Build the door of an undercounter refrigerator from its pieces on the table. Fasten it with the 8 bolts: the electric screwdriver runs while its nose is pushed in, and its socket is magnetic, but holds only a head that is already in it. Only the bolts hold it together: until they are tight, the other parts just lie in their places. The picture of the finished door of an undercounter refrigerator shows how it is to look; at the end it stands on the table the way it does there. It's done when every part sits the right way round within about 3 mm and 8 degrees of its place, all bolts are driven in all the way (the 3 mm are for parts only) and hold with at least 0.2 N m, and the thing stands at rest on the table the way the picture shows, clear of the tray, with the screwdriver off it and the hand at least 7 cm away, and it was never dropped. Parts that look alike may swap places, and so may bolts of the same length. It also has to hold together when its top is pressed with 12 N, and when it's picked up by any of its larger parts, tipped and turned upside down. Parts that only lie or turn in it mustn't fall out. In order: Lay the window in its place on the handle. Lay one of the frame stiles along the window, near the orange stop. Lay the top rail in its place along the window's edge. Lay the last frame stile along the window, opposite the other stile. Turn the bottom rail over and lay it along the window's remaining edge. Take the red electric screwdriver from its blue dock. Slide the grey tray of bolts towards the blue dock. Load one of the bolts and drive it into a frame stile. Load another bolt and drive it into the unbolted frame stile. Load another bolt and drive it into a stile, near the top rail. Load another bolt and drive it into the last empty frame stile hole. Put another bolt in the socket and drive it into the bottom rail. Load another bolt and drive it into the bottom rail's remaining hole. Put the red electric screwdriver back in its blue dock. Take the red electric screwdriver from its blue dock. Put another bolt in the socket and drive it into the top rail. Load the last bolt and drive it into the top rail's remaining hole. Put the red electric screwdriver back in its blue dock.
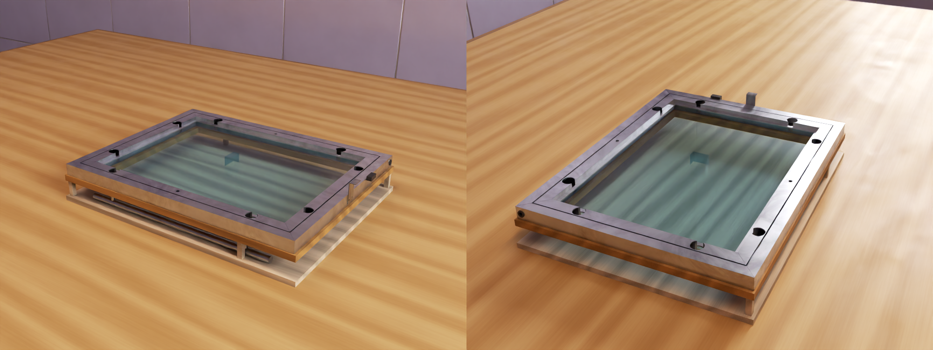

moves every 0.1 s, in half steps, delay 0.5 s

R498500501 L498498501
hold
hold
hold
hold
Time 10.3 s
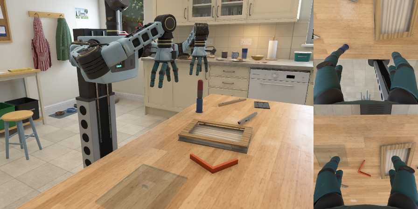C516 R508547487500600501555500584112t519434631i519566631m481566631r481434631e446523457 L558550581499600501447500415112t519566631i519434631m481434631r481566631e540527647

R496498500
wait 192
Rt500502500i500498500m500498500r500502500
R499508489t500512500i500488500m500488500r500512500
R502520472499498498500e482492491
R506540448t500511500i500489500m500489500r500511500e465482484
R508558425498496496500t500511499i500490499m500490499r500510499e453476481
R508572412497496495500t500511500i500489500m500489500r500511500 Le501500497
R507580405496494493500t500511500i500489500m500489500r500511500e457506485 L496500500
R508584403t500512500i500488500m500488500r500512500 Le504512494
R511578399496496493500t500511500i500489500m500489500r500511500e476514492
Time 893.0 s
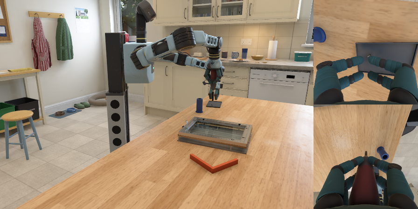C516 R582567592505599514414497550007t519488629i519512629m481512629r481488629e530506527 L596612649489598486542518589007t519512609i519488609m481488609r481512609e544546708

R514506375493478499500i502481491m502482491r502519491
R513506376493478499500i502481491m502482491r502519491 L496500502500500500500
R514504378491478500500i502481490m502482491r502519490e480512481
R514504379491478500500i502481490m502482491r502519490
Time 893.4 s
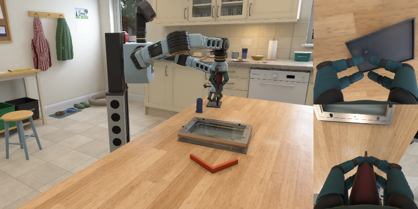C516 R585569570503599511408499538007t519488629i519512629m481512629r481488629e523509518 L598616647501600499563501578007t519512609i519488609m481488609r481512609e546545703

R513506380491478500500i502481490m502482491r502519490
R511506381493478499500i502481490m502482491r502519490
R511506381493476499500i502481490m502482491r502519490 L499498503
R511506381493476499500i502481490m502482491r502519490
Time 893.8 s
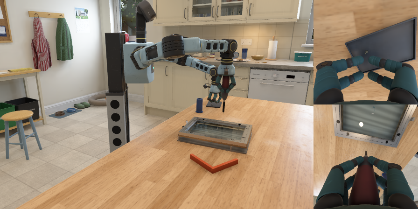C516 R588570549503600508403500526007t519488629i519512629m481512629r481488629e517513511 L598616647501600499563500578007t519512609i519488609m481488609r481512609e546545703

R513506380493478499500i502481490m502482491r502519490
R512506383493478499500i502481490m502482491r502519490
R512506387493478499500i502481490m502482491r502519490e522502514
R508504403493482499500i502481490m502482491r502519490
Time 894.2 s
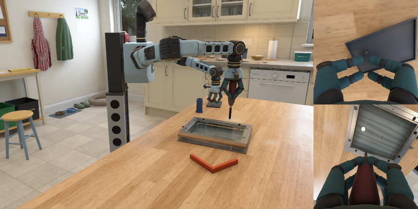C516 R591572528502600505401501513007t519488629i519512629m481512629r481488629e514516509 L598616647501600499563500578007t519512609i519488609m481488609r481512609e546545703

R505500420493486499500i502481490m502482491r502519490
R504498445495490498500i502481490m502482491r502519490
R501496466i502481490m502482491r502519490
R502496486497496499500i502481490m502482491r502519490
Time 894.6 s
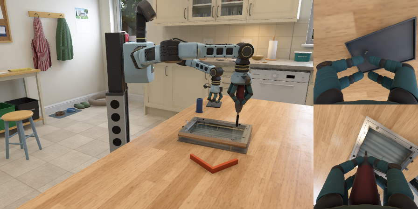C516 R593574507501600502400501499007t519488629i519512629m481512629r481488629e514518508 L598616647501600499563500578007t519512609i519488609m481488609r481512609e546545703

Ri502481490m502482491r502519490
Ri502481490m502482491r502519490
Ri502481490m502482491r502519490
Ri502481490m502482491r502519490
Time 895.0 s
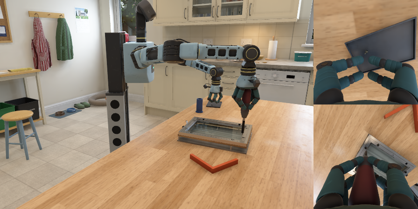C516 R594575494501600500400501491007t519488629i519512629m481512629r481488629e517518510 L598616647501600499563500578007t519512609i519488609m481488609r481512609e546545703

Ri502481490m502482491r502519490
Ri502481490m502482491r502519490
Ri502481490m502482491r502519490
Ri502481490m502482491r502519490
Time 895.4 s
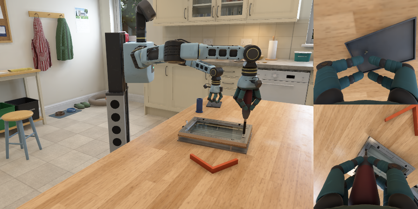C516 R595575493501600499401501489007t519488629i519512629m481512629r481488629e518519511 L598616647501600499563500578007t519512609i519488609m481488609r481512609e546545703

Ri502481490m502482491r502519490
Ri502481490m502482491r502519490
Ri502481490m502482491r502519490
Ri502481490m502482491r502519490
Ri502481490m502482491r502519490
Ri502481490m502482491r502519490
Ri502481490m502482491r502519490
Ri502481490m502482491r502519490
Ri502481490m502482491r502519490
Ri502481490m502482491r502519490
Ri502481490m502482491r502519490
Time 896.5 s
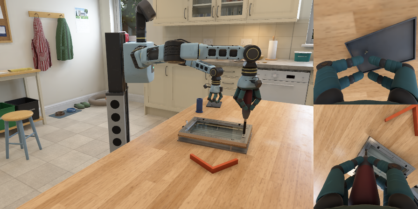C516 R595575493501600499401501490007t519488629i519512629m481512629r481488629e518519511 L598616647501600499563500578007t519512609i519488609m481488609r481512609e546545703

Ri502481490m502482491r502519490
Ri502481490m502482491r502519490
Ri502481490m502482491r502519490
Ri502481490m502482491r502519490
Ri502481490m502482491r502519490
Ri502481490m502482491r502519490
Ri502481490m502482491r502519490
Ri502481490m502482491r502519490
Ri502481490m502482491r502519490
Ri502481490m502482491r502519490
R496496502i502481490m502482491r502519490
R495502498i502481490m502482491r502519490
R496508495i502481490m502482491r502519490
R496514495i502481490m502482491r502519490
R496514497i502481490m502482491r502519490
R496510500i502481490m502482491r502519490
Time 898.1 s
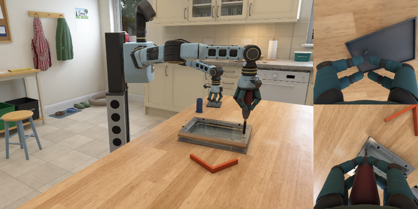C516 R595575493501600499401501490007t519488629i519512629m481512629r481488629e518519511 L598616647501600499563500578007t519512609i519488609m481488609r481512609e546545703

R496506502i502481490m502482491r502519490
R497502504i502481490m502482491r502519490
R497502504i502481490m502482491r502519490
R496502502i502481490m502482491r502519490
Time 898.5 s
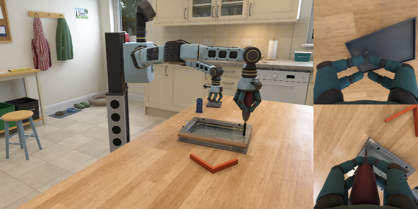C516 R595577491501600499401501489007t519488629i519512629m481512629r481488629e519519511 L598616647501600499563500578007t519512609i519488609m481488609r481512609e546545703

R496502500i502481490m502482491r502519490
R496504500i502481490m502482491r502519490
Ri502481491m502482492r502519491
R496502502i502482491m502482492r502519491
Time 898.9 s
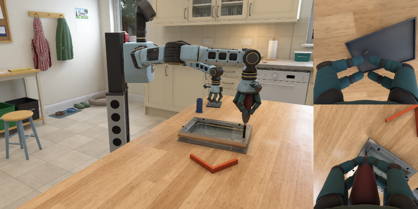C516 R595579491501600499401501490007t519488629i519512629m481512629r481488629e519520511 L598616647501600499563500578007t519512609i519488609m481488609r481512609e546545703

Ri502482490m502482491r502519490
Ri502482490m502483491r502519490
Ri502482490m502483491r502519490
Ri502482491m502483492r502519491
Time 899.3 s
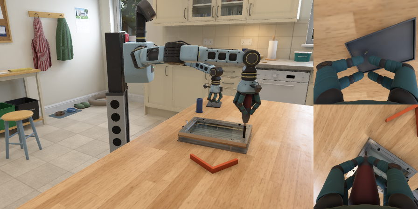C516 R595579491502600499401501489007t519488629i519511629m481512629r481488629e519520511 L598616647501600499563500578007t519512609i519488609m481488609r481512609e546545702

Ri502482491m502483492r502519491
Ri502482491m502483492r502519491
R498498501i502482491m502483492r502519491
R498496501i502482491m502483492r502519491
R496494502i502482491m502483492r502519491
R496492502i502482491m502483492r502519491
Rt499511495i502482490m502483491r502519490
R497492504i502482490m502482491r502519490
Ri502482490m502482491r502519490
Ri502482490m502483491r502519490
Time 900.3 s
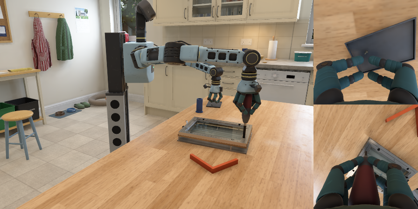C516 R595579491502600499401501490007t519488629i519511629m481512629r481488629e519520511 L598616647501600499563500578007t519512609i519488609m481488609r481512609e546545702

Ri502482490m502483491r502519490
Ri502482490m502483491r502519490
Ri502482490m502483491r502519490
Ri502482490m502483491r502519490
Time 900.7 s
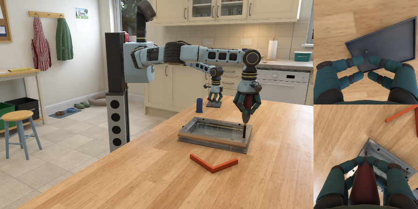C516 R595579491501600499401501490007t519488629i519512629m481512629r481488629e519520511 L598616647501600499563500578007t519512609i519488609m481488609r481512609e546545702

Ri502482490m502483491r502519490
Ri502482490m502483491r502519490
Ri502482490m502483491r502519490
Ri502482490m502483491r502519490
Ri502482490m502483491r502519490
Ri502482490m502483491r502519490
Ri502482490m502483491r502519490
Ri502482490m502483491r502519490
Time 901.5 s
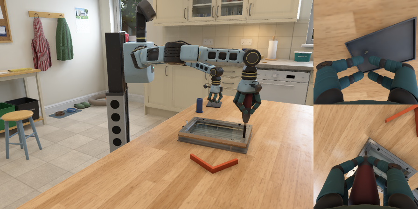C516 R595579491501600499401501490007t519488629i519512629m481512629r481488629e519520511 L598616647501600499563500578007t519512609i519488609m481488609r481512609e546545703

Ri502482490m502483491r502519490
Ri502482490m502483491r502519490
Ri502482491m502483492r502519490
Ri502482491m502483492r502519490
Ri502482490m502483491r502519490
Ri502482490m502483491r502519490
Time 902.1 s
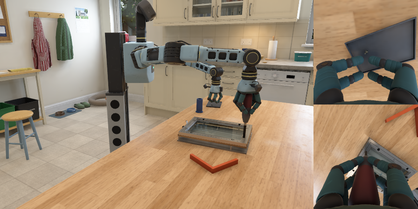C516 R595579491501600499401501490007t519488629i519512629m481512629r481488629e519520511 L598616647501600499563500578007t519512609i519488609m481488609r481512609e546545703

Ri502482490m502483491r502519490
Ri502482491m502483492r502519490
Ri502482491m502483492r502519490
Ri502482491m502483492r502519490
Ri502482490m502483491r502519490
Ri502482490m502483491r502519490
Ri502482490m502483491r502519490
Ri502482491m502483492r502519490
Ri502482491m502483492r502519490
Ri502482491m502483492r502519490
R495494504i502482491m502483492r502519490
R496494506i502482490m502483491r502519490
R497496508i502482490m502483491r502519490
R496498506i502482491m502483492r502519490
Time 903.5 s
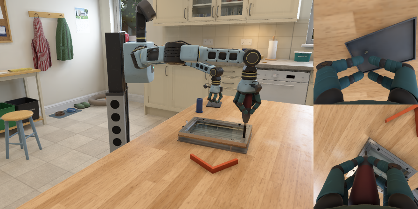C516 R595579491501600499401501490007t519488629i519512629m481512629r481488629e519520511 L598616647501600499563500578007t519512609i519488609m481488609r481512609e546545703

R496500506i502482491m502483492r502519490
R497500504i502482491m502483492r502519490
R497500504i502482491m502483492r502519490
R497500504i502482491m502483492r502520490
Ri502482491m502483492r502520490
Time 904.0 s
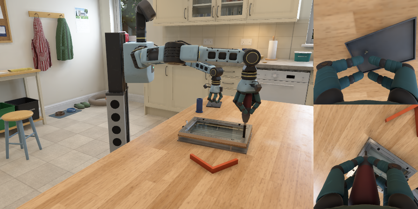C516 R595579492501600499401501490007t519488629i519512629m481512629r481488629e518520511 L598616647501600499563500578007t519512609i519488609m481488609r481512609e546545703

Ri502482490m502483491r502519490
Ri502482490m502483491r502519490
Ri502482491m502483491r502519490
Ri502482491m502483492r502519490
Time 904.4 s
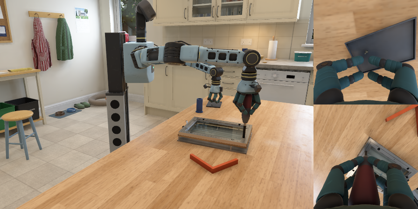C516 R595580492501600499401501490007t519488629i519512629m481512629r481488629e518520511 L598616647501600499563500578007t519512609i519488609m481488609r481512609e546545703

Ri502482491m502483492r502520490
Ri502482491m502483492r502520490
Ri502482491m502483492r502520490
Ri502482491m502483492r502520490
R496500502i502482491m502483491r502520490
R496504502i502482491m502483491r502520490
R496508502i502482491m502483491r502519490
R498512501i502482491m502483492r502519490
R498516501i502482491m502483492r502520490
R498516501i502482491m502483492r502519490
R498512501i502482491m502483492r502519490
R496508502i502482490m503483491r502519490
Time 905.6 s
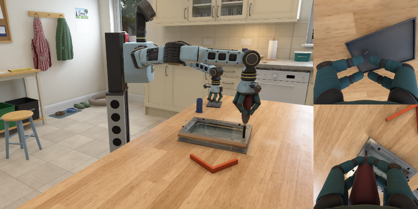C516 R595580492502600499401501490007t519488629i519512629m481511629r481488629e518521511 L598616647501600499563500578007t519512609i519488609m481488609r481512609e546545702

Ri503482490m503483491r502519490
R496508502i503482490m503483491r502519490
Ri503482491m503483492r503519490
Ri503482491m503483492r503519490
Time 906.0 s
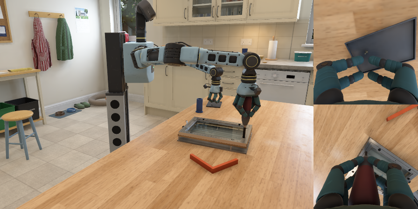C516 R595582492501600499401501489007t519488629i519512629m481512629r481488629e519521511 L598616647501600499563500578007t519512609i519488609m481488609r481512609e546545702

Ri503482491m503483492r503519490
Ri503482491m503483492r503519490
R496506502i503482491m503483492r503519490
Ri503482491m503483492r503519490
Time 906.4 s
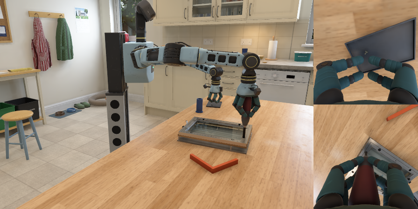C516 R595583492502600499401501490007t519489629i519512629m481511629r481488629e519522511 L598616647501600499563500578007t519512609i519488609m481488609r481512609e546545702

Ri503482491m503483492r503519490
Ri503482491m503483492r503519490
R498506501i503482491m503483492r503519490
Ri503482491m503483492r503519490
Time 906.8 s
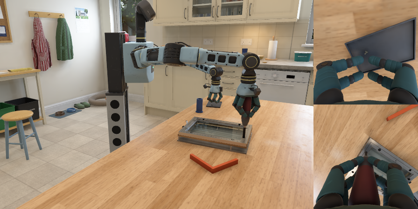C516 R595583492502600499401502490007t519489629i519512629m481511629r481488629e519522511 L598616647501600499563500578007t519512609i519488609m481488609r481512609e546545702

Ri503482491m503483492r503519490
R496508502i503482491m503483491r503519490
Ri503482491m503483491r503519490
Ri503482491m503483492r503519490
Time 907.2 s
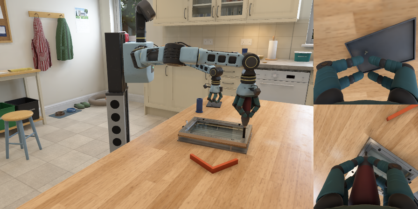C516 R594583492502600499401502490007t519489629i519512629m481511629r481488629e518522511 L598616647501600499563500578007t519512609i519488609m481488609r481512609e546545702

Ri503482491m503483492r503519490
Ri503482491m503483492r503519490
R498508501i503482491m503483492r503519490
Ri503482491m503483492r503519490
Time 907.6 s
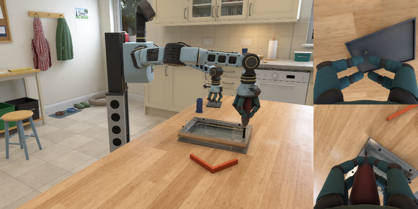C516 R595583492502600499401502490007t519489629i519512629m481511629r481488629e519522511 L598616647501600499563500578007t519512609i519488609m481488609r481512609e546545702

Ri503482491m503483492r503519490
Ri503482491m503483492r503519490
Ri503482491m503483492r503519490
Ri503482491m503483492r503519490
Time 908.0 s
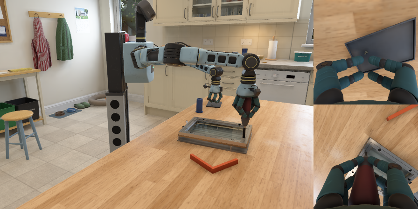C516 R594583492502600499401502490007t519489629i519512629m481511629r481488629e519522511 L598616647501600499563500578007t519512609i519488609m481488609r481512609e546545702

R497508504i503482491m503483492r503519490
Ri503482491m503483492r503519490
Ri503482491m503483492r503519490
Ri503482491m503483492r503519490
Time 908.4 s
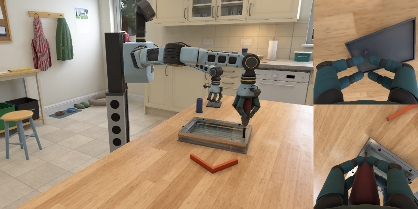C516 R595583492502600499401501490007t519489629i519512629m481512629r481488629e519522511 L598616647501600499563500578007t519512609i519488609m481488609r481512609e546545702

Ri503482491m503483492r503519490
Ri503482491m503483491r503519490
Rt498511495i503482491m503482491r503519490
Ri503483491m503482491r503518490
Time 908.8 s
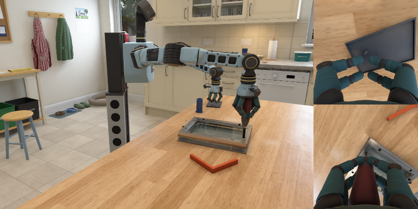C516 R595583492502600498401501490007t519489629i519512629m481512629r481488629e519522511 L598616647501600499563500578007t519512609i519488609m481488609r481512609e546545702

Ri503482491m503482491r503519490
Ri503482491m503482491r503519490
Ri503482491m503482491r503519490
Ri503482491m503482491r503519490
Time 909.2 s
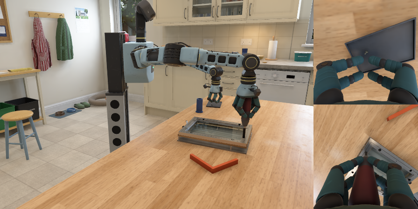C516 R595583492502600498401501489007t519488629i519512629m481512629r481488629e519522511 L598616647501600499563500578007t519512609i519488609m481488609r481512609e546545702

Ri503482491m503482491r503519490
Ri503482491m503482491r503519490
Ri503482491m503482491r503519490
Ri503482491m503482491r503519490
Ri503482491m503482491r503519490
Ri503482491m503482491r503519490
Ri503482491m503482491r503519490
Ri503482491m503482491r503519490
Ri503482491m503482491r503519490
Ri503482491m503482491r503519490
Ri503482491m503482491r503519490
Ri503482491m503482491r503519490
Ri503482491m503482491r503519490
Ri503482491m503482491r503519490
Ri503482491m503482491r503519490
Ri503482491m503482491r503519490
Ri503482491m503482491r503519490
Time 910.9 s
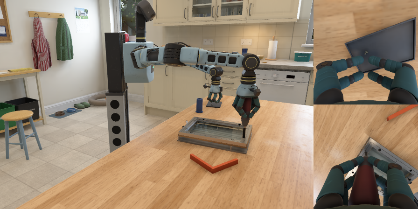C516 R595583492502600498401501490007t519488629i519512629m481512629r481488629e519522511 L598616647501600499563500578007t519512609i519488609m481488609r481512609e546545702

Ri503482491m503482491r503519490
Ri503482491m503482491r503519490
Ri503482491m503482491r503519490
Ri503482491m503482491r503519490
Ri503482491m503482491r503519490
Ri503482491m503482491r503519490
Ri503482491m503482491r503519490
Ri503482491m503482491r503519490
Ri503482491m503482491r503519490
Ri503482491m503482491r503519490
Ri503482491m503482491r503519490
Ri503482491m503482491r503519490
Ri503482491m503482491r503519490
Ri503482491m503482491r503519490
Ri503482491m503482491r503519490
Ri503482491m503482491r503519490
Ri503482491m503482491r503519490
Ri503482491m503482491r503519490
Ri503482491m503482491r503519490
Ri503482491m503482491r503519490
Ri503482491m503482491r503519490
Ri503482491m503482491r503519490
Ri503482491m503482491r503519490
Ri503482491m503482491r503519490
Ri503482491m503482491r503519490
Ri503482491m503482491r503519490
Ri503482491m503482491r503519490
Ri503482491m503482491r503519490
Ri503482491m503482491r503519490
Ri503482491m503482491r503519490
Ri503482491m503482491r503519490
Ri503482491m503482491r503519490
Ri503482491m503482491r503519490
R496504502i503482491m503482491r503519490 L497510499500502500500
R497500499i503482491m503482491r503519490 L499522498
R497492499i503482492m503482492r503519490 L499530498500504500500
R496486502i503482492m503482492r503519490 L499528498
R496474502i503482491m503482491r503519490 L497526499
R495462503i503482491m503482491r503519490 L498520501
R494444510499498498500i503482491m503482491r503520490 L496514502
R491438522501496497500i503482491m503482491r503520490
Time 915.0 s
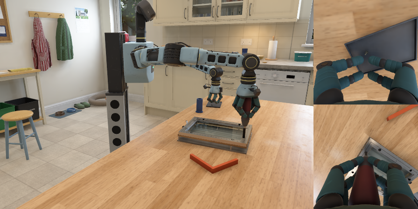C516 R595583492502600498401501490007t519488629i519512629m481512629r481488629e519522511 L598618647501600499563500577007t519512609i519488609m481488609r481512609e546545702

R489446546501488497500i503482491m503482491r503520490
R486458571503480496500i503482491m503482491r503520490 Li500499501
R480468596505472496500i503482491m503482491r503520490
R475474612506468495500i503482491m503482491r503520490e465490484 Li500498501m500499501
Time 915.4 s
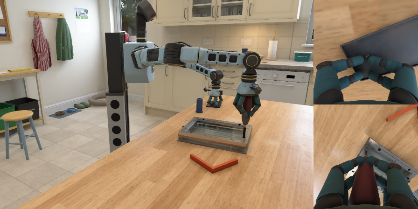C516 R595580492501600499401501490007t519488629i519512629m481512629r481488629e518521511 L599623647500600499564500577007t519512609i519488609m481488609r481512609e546548700

R470474621506464495500i503482491m503482491r503520490 Lr500501501
R470474626506464495500i503482491m503482491r503520490
R473472627507464492500i503482491m503482491r503520490
R473474627507464492500i503482491m503482491r503520490
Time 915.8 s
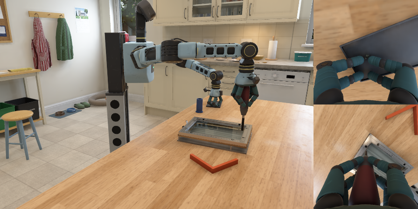C516 R593572498503600499401503484007t519488629i519512629m481512629r481488629e515518509 L598623647501600499564500577007t519512609i519489608m481488609r481512609e546548700

R472474625508462494500i503482491m503482491r503520490
R471476623508462494500i503482491m503482491r503520490e507486505 Lt500501502i500498502
R471476623508462494500i503482491m503482491r503520490 Lr500502501
R469474622508464494500t498510496i503482491m503482491r503520490
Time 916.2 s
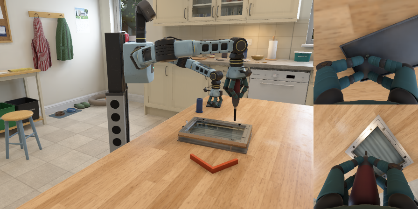C516 R589568517507600503407507465007t519488629i519512629m481512629r481488629e509517506 L598623647501600499564500576007t519512608i519488608m481488609r481512609e546548700

R469472622506464495500i503482491m503482491r503520490 Li500498502
R470472621505464493500i503482491m503482491r503520490 Lm500498501r500501501
R474472624507462492500i503482491m503482491r503520490 Lm500498502
R474472624507462492500i503482491m503482491r503520490e535474530 Lt500502502
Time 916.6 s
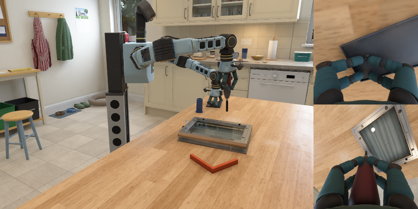C516 R585564538510599508417513446007t519488629i519512629m481512629r481488629e508516505 L598623647501600499564500576007t519512608i519488608m481488609r481512609e546548700

R475474621508464494500i503482491m503482491r503520490
R475476617506466495500i503482491m503482491r503520490
R477478603506470495500i503482491m503482491r503520490
R481482585505474496500i503482491m503482491r503520490 Li500498503r500501502
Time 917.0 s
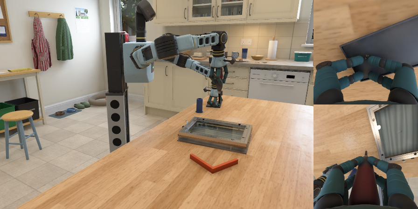C516 R580559559512598513431518430007t519488629i519512629m481512629r481488629e510513507 L598623647501600499564500576007t519512609i519488609m481488609r481512609e546548700

R487486560505482496500i503482491m503482491r503520490
R492490537i503482491m503482491r503520490
R494492521502496499500i503482491m503482491r503520490 Lt500502502
Ri503482491m503482491r503520490 Li500497502
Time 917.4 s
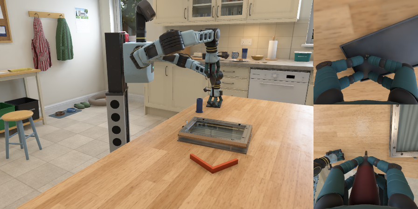C516 R575555579512597519448523418007t519488629i519512629m481512629r481488629e516509513 L598623647501600499564500576007t519512609i519488609m481488609r481512609e546548700

Ri503482491m503482491r503520490
R498498501i503482491m503482491r503520490
Ri503482491m503482491r503520490 Lr500500501
Ri503482491m503482491r503520490
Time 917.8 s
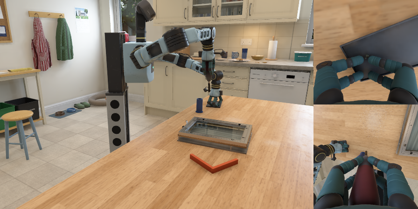C516 R573553591512597522459525412007t519488629i519512629m481512629r481488629e521507517 L598623647501600499564500577007t519512609i519488609m481488609r481512609e546548700

Ri503482491m503482491r503520490
Ri503482491m503482491r503520490
Ri503482491m503482491r503520490
Ri503482491m503482491r503520490
Ri503482491m503482491r503520490 Lt500503501r500501500
Ri503482491m503482491r503520490
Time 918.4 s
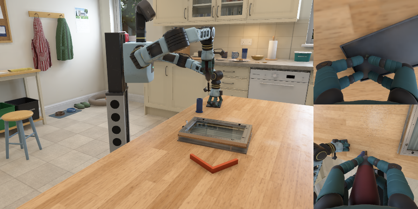C516 R573553592512597523460526412007t519488629i519512629m481512629r481488629e521506517 L598623647501600499564500577008t519513609i519488609m481488609r481512609e546548700

Ri503482491m503482491r503520490
Ri503482491m503482491r503520490
Ri503482491m503482491r503520490
Ri503482491m503482491r503520490
Ri503482491m503482491r503520490 Lt500501502m500498501
Ri503482491m503482491r503520490 Lt500496501i500504501m500505500r500495500
Ri503482491m503482491r503520490 Lt500495500i500505500
Ri503482491m503482491r503520490 Lt500495500r500495500
Ri503482491m503482491r503520490 Lt500495500i500505500m500505500r500495500
Ri503482491m503482491r503520490 Lt500499500i500500501m500500501r500500501
Ri503482491m503482491r503520490 Lt500499499i500503498m500503498r500497498
Ri503482491m503482491r503520490 Lt500496497i500507495m500507495r500493495
Ri503482491m503482491r503520490 Lt500495497i500509494m500509494r500491494
Ri503482491m503482491r503520489 L497502504t500496498i500506496m500508495r500492495
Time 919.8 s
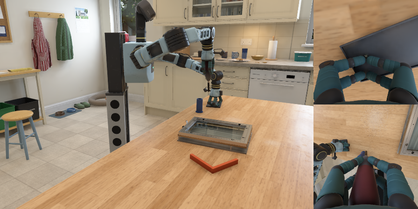C516 R573553592512597523460526412007t519488629i519512629m481512629r481488629e521506517 L598623647501600499564500576000t519508608i519492608m481492609r481508609e546548700

Ri503482491m503482491r503520489 L497498504i500506496
Ri503482491m503482491r503520490 L497492504i500507496m500508495r500492495
Ri503482491m503482491r503520490 L496488502t500496497i500507495
Ri503482491m503482491r503520490 L498486501
